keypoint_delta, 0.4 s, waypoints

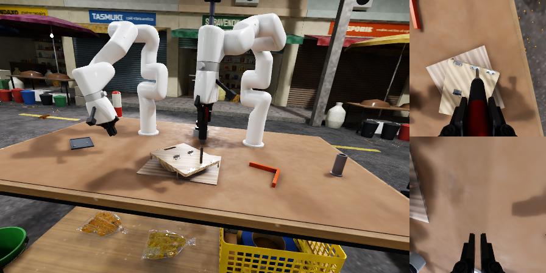R -415 282 846, 31 94 12, -95 30 8, 8. L 9 145 670, 0 100 -1, -48 -1 -88, 30. Camera 391, 2 32 95, 100 -7 0

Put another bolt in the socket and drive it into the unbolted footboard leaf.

R476503516487507476487501507 L500499500507500513493500488
